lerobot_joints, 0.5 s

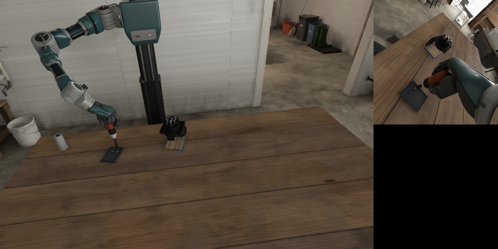R joints 73 54 -102 85 123 -51 -80, 498 -180 175, -2 1 -100, -2 100 1, 26, tips 15 26 124, 23 67 125, 6 66 125, -10 43 56, -22 42 51. Torso joints 839. Base. Camera 1442 108 761, -83 7 -56, 12 99 -6
{"j1.pos": 73.4, "j2.pos": 53.6, "j3.pos": -101.7, "j4.pos": 84.8, "j5.pos": 123.3, "j6.pos": -50.8, "j7.pos": -80.1, "grip.pos": 27, "thumb_x.pos": 15.0, "thumb_y.pos": 25.5, "thumb_z.pos": 124.4, "index_x.pos": 23.2, "index_y.pos": 66.6, "index_z.pos": 124.8, "middle_x.pos": 6.2, "middle_y.pos": 66.5, "middle_z.pos": 125.5, "ring_x.pos": -10.1, "ring_y.pos": 42.7, "ring_z.pos": 56.0, "little_x.pos": -21.7, "little_y.pos": 41.9, "little_z.pos": 51.0, "t1.pos": 838.6, "forward.pos": 0.0, "left.pos": 0.0, "turn_left.pos": 0.0}

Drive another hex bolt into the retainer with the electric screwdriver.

{"j1.pos": 72.1, "j2.pos": 54.3, "j3.pos": -101.9, "j4.pos": 85.9, "j5.pos": 122.0, "j6.pos": -48.7, "j7.pos": -80.5, "grip.pos": 12, "thumb_x.pos": 17.4, "thumb_y.pos": 56.5, "thumb_z.pos": 113.4, "index_x.pos": 21.2, "index_y.pos": 50.1, "index_z.pos": 119.1, "middle_x.pos": 5.9, "middle_y.pos": 52.1, "middle_z.pos": 119.6, "ring_x.pos": -10.6, "ring_y.pos": 42.1, "ring_z.pos": 56.4, "little_x.pos": -21.1, "little_y.pos": 41.4, "little_z.pos": 50.6, "t1.pos": 838.8, "forward.pos": 0.0, "left.pos": -0.1, "turn_left.pos": 0.0}
